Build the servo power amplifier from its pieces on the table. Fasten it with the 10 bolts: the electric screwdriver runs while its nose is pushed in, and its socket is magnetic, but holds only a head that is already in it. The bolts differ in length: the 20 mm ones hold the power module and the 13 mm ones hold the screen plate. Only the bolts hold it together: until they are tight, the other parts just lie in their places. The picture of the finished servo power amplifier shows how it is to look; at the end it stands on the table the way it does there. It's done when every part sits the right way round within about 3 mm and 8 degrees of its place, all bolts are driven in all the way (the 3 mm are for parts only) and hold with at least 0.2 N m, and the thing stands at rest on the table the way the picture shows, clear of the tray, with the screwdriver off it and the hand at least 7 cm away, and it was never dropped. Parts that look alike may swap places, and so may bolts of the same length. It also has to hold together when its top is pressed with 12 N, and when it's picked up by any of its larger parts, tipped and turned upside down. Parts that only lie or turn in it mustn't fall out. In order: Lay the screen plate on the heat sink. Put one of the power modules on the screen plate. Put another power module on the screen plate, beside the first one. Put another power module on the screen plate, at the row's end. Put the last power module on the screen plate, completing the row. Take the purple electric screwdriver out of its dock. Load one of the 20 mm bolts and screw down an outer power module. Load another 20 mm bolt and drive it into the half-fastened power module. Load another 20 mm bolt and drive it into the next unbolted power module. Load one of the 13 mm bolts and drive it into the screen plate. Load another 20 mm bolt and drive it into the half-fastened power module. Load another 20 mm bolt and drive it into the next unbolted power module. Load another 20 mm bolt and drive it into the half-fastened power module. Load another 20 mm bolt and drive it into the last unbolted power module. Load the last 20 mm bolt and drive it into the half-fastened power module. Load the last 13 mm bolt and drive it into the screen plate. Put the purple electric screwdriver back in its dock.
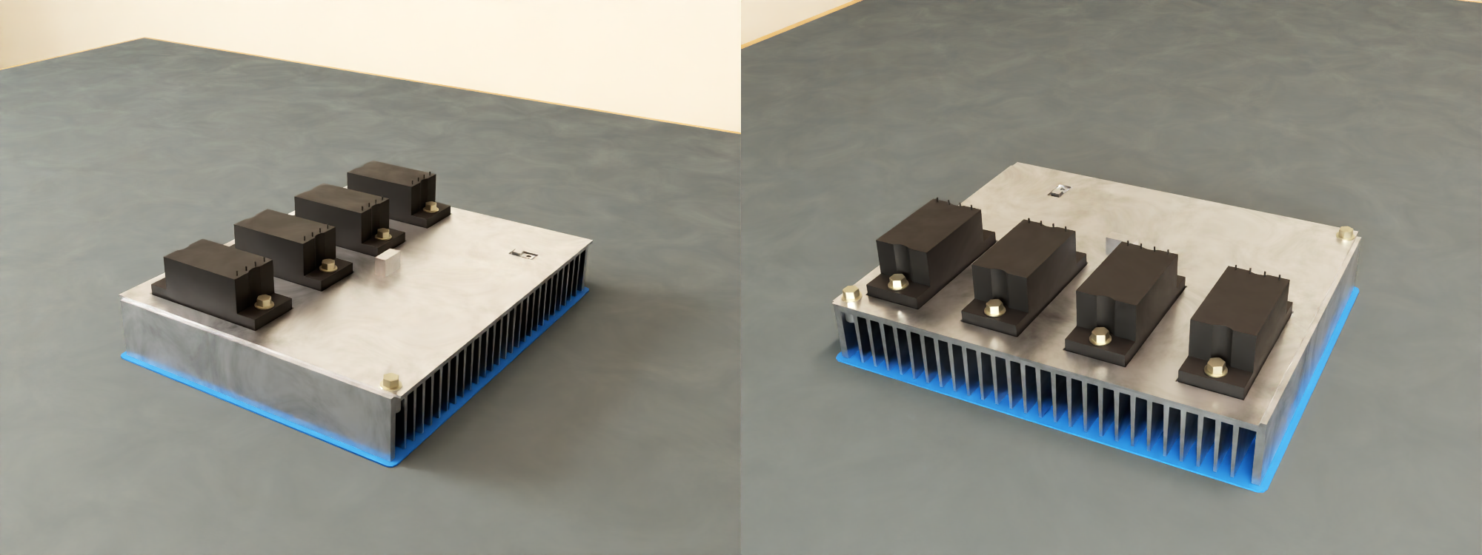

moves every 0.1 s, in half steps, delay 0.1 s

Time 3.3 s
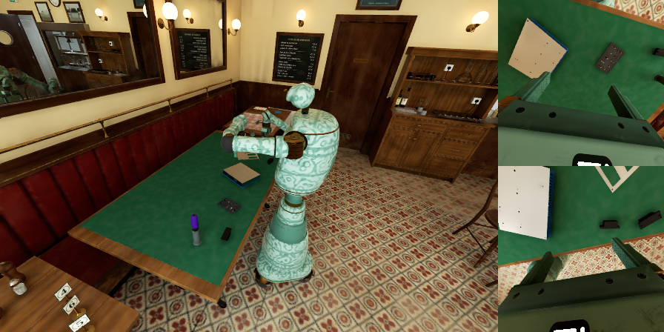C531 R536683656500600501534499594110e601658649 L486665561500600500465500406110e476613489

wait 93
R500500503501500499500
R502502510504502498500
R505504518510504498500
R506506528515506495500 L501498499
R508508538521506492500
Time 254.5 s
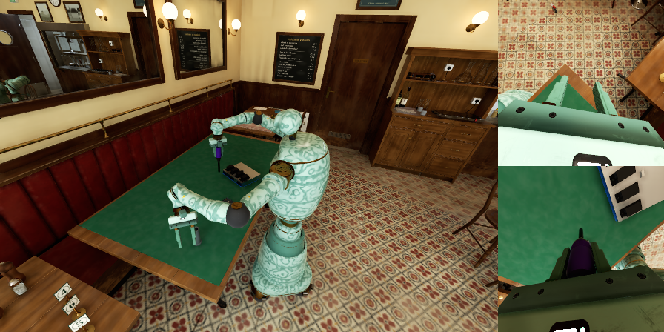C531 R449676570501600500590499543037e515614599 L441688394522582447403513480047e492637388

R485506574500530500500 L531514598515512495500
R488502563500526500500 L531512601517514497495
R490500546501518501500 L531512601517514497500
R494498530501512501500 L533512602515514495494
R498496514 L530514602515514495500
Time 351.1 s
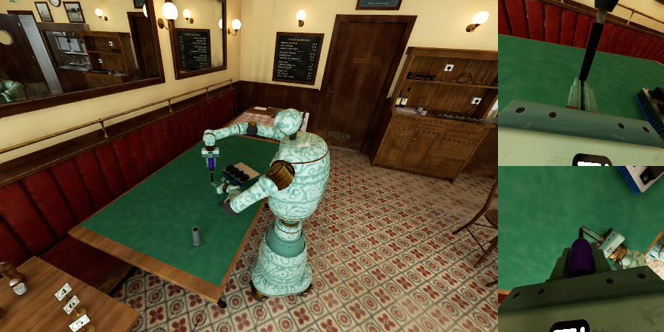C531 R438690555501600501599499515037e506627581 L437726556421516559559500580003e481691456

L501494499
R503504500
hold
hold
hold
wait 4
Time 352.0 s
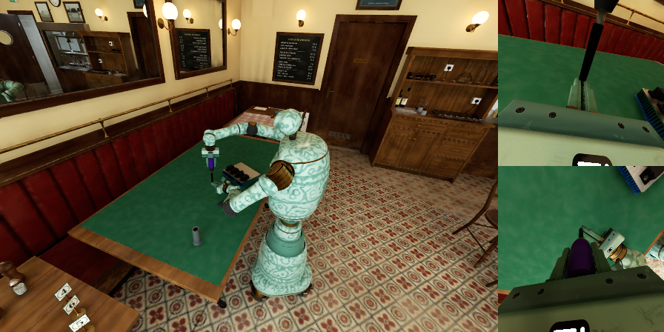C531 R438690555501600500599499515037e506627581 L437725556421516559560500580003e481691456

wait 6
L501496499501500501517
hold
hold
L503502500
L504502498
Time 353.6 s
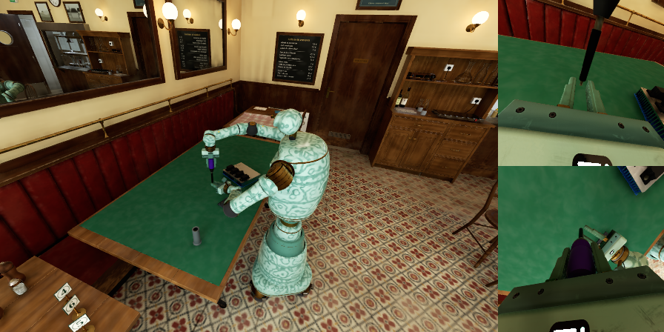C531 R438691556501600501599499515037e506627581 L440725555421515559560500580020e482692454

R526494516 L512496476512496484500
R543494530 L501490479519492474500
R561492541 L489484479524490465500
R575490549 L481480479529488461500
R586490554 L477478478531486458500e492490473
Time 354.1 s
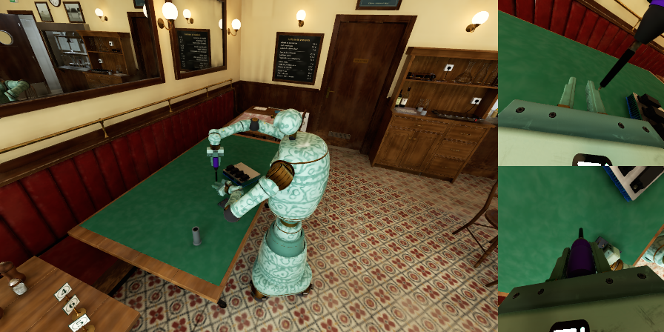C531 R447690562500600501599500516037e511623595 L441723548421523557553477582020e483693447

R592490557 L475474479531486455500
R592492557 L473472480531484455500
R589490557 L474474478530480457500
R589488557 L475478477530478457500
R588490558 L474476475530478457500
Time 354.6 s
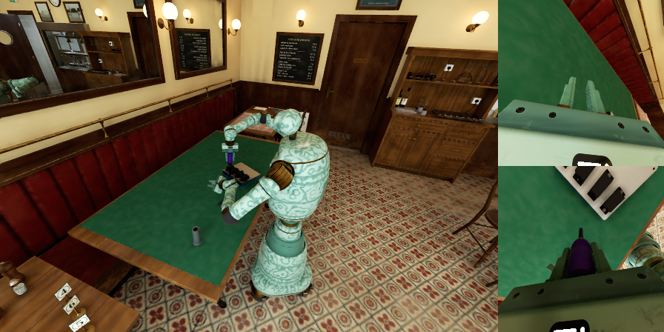C531 R471688577500600501599500516037e529619619 L434717542425538555522437574020e481690440

R587492557e584488554 L474474475529476458500
R585494556 L474474475527474460500
R585494556 L477476472527472460495
R587494557 L479478469527472460500
R588496558 L482480469526470461500e496492496
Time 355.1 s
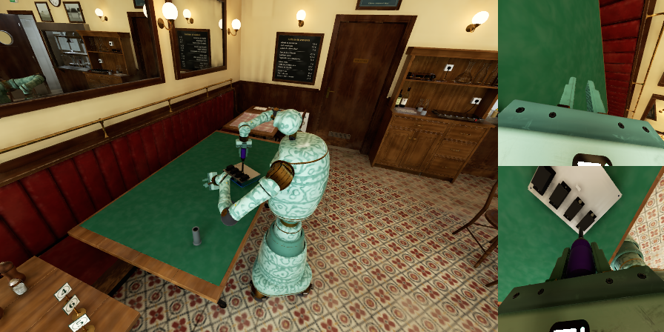C531 R494687592500600500599500515037e552617634 L427711536432553550476419553015e481689438

R587502557 L485480469523468461500
R586510554 L486480468523466461500
R582520550 L489482465523464461500
R572528543 L492486462522464463500
R555536532 L499490460520462464500
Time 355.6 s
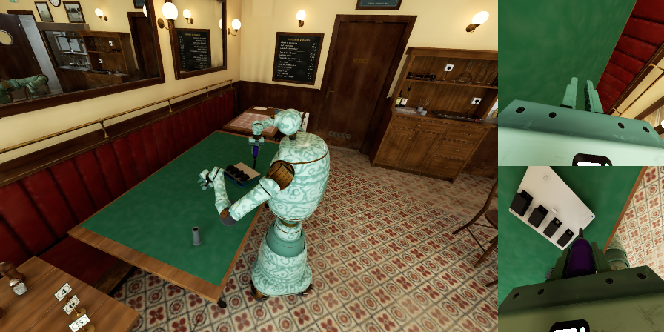C531 R517689607500600500599500516037e581624641 L422706527440566544435427520015e480688437

R536538523 L506496459520462464500
R519536512 L516502460519460463500
R507528504 L523508464517458464500
R504518501 L529514472515458467500
R503508500 L536520479515456467500
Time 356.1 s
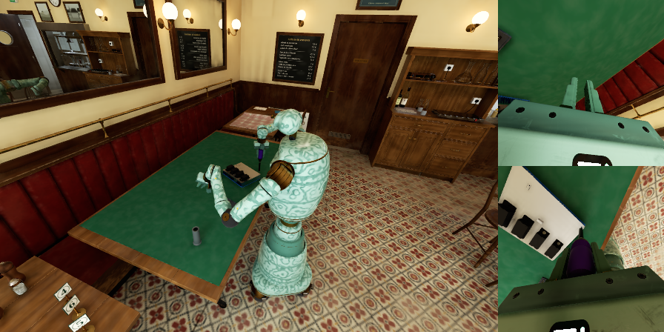C531 R526699612501600500599499516037e591631642 L425705516450578537414454479015e482690435

R503502500 L539524485513454468500
L539528488512454470500
L541528492512454470500
L541528495509452470500
L540526496509452470500
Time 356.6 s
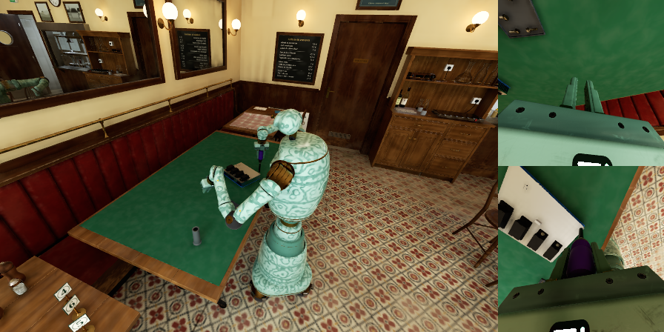C531 R526701613501600500599499515037e591632642 L435712512460587529422485439015e487695437

L540524499508450471500
L538526503506450473500
L538530506505450474500
L538530506504448476500
L538528506502448477500
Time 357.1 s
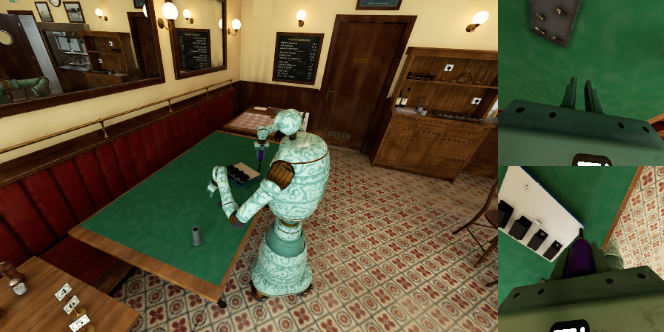C531 R526701613501600500599499515037e591632642 L446720512473594519458507409015e491699443

L537530507501448479500e519514529
L537530507499446477500
L537526507498446479500
L537526507497446480500e493496507
L534528508497446483500e474484495
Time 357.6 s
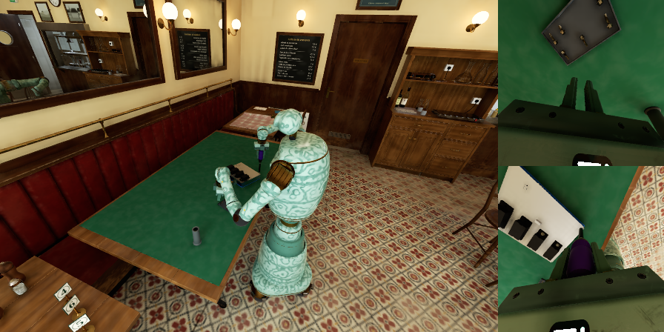C531 R526701613501600500599499515037e591632642 L457728514486599509510511401015e495703451

L530528506495448485500e477484498
L527530506494456486500
L524532506495464487500
L520530505498476493500
L511524503498486496500
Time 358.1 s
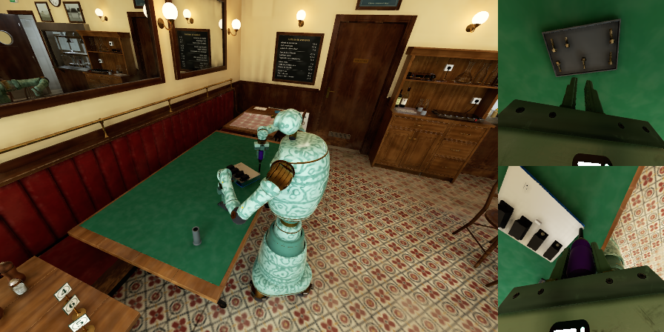C531 R526701613501600500599499515037e591632642 L465736516498600500552501415015e492701452

L506516500
L501510499
L500504500
hold
hold
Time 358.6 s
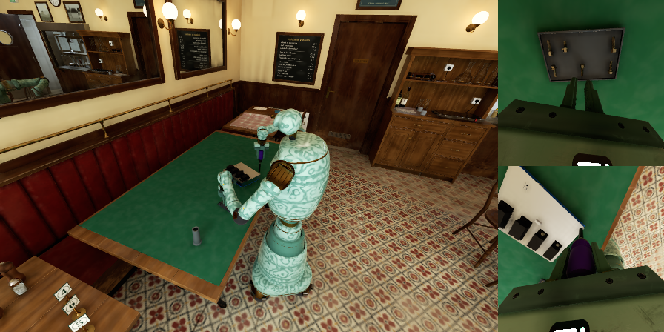C531 R526701613501600500599499515037e591632642 L466741517500600500558500418015e494702452

hold
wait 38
L501500499
R501500499 L501502499500498500500
R501504499 L501502499
R500506500 L503504500500496500500
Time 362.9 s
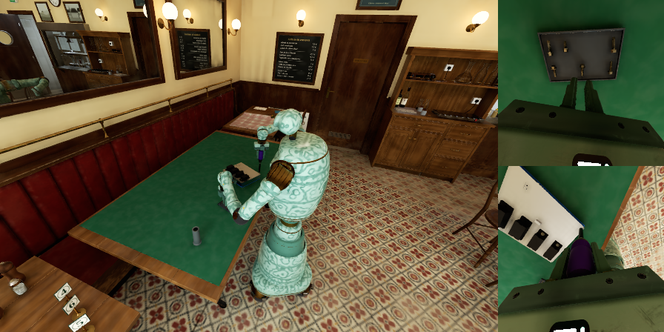C531 R526701613501600500599499515037e591632642 L466741517500600500558500419015e494702452

R500504500e501510501 L503506500
R500504500 L501506501500496500500e507504501
R499506499e500508500 L501504501501496501500
R500506500 L504504501501496501500
R503506500 L503508500500496500500
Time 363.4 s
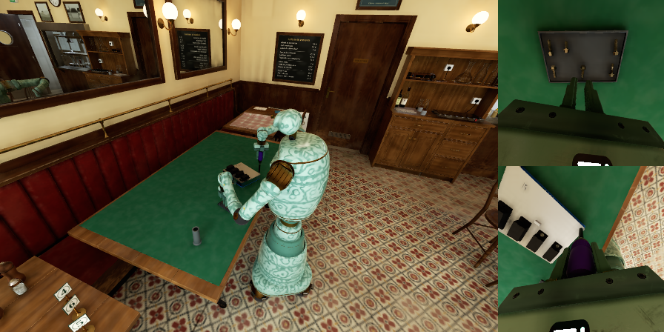C531 R526703613501600500599499515037e591633642 L467742517500600500561500421015e495703453

R503508500 L500504503500496500500
R501512501 L501506501500496500500
R501512501 L503508500500496500500
R504514501 L504508501500496500500
R504518501 L504506501500496500500
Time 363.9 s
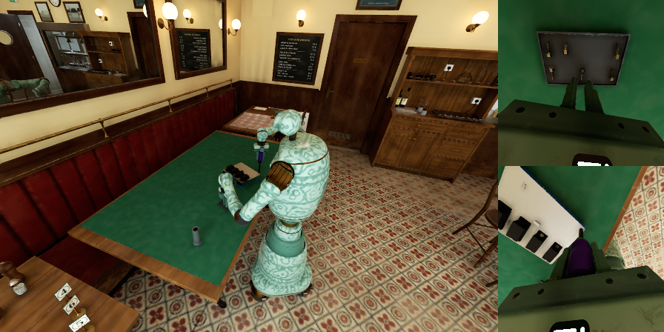C531 R526704613500600500599500516037e591634642 L467745517500600500564500423015e496704453

R504520501 L503504503500496500500
R501498501 L499498501500500500500
L499496501
hold
hold
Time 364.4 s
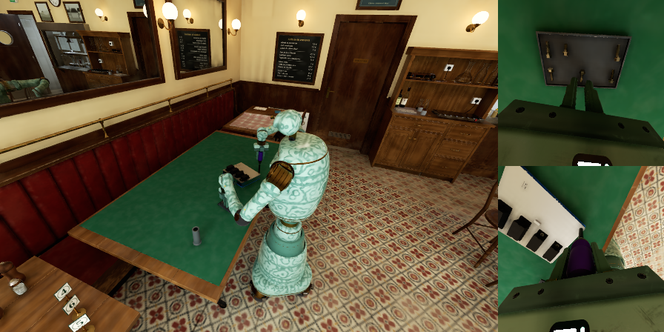C531 R526704613501600500599500516037e591634642 L467745518500600500565500424015e497705453

hold
R503504500500500500500
hold
hold
hold
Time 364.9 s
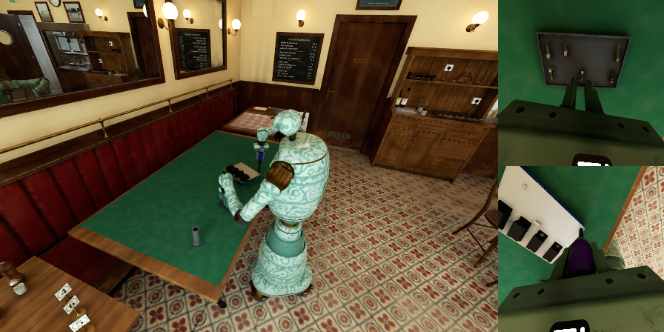C531 R526704613500600500599500516037e591634642 L468745518500600500565500424015e497705453

hold
hold
hold
hold
hold
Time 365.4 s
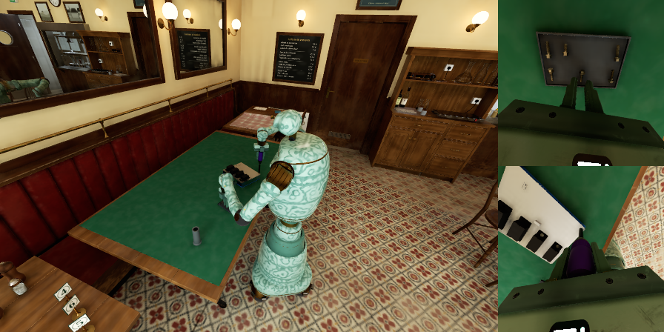C531 R526704613500600500599500516037e591634642 L468745517500600500565500424015e497705453

R503502500 L500500500500498500500
R503496500
R504490498 L501498501
R506488500
R506486500
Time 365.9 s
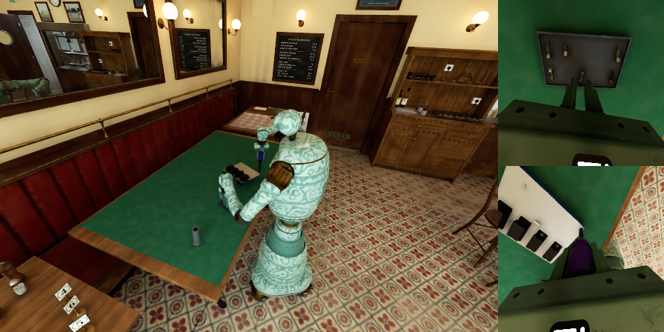C531 R526703613500600500599500516037e591634642 L468745518500600500566500425015e497705453

hold
hold
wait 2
L501500499
hold
hold
